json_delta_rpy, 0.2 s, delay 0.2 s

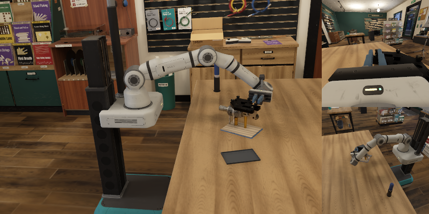R 689 -114 169, -28 -96 8, -96 29 4, 14. Base. Camera 529 -1617 758, -19 91 -38, 98 18 -7

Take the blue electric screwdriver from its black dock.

{"arm": {"grip": 0.18}}
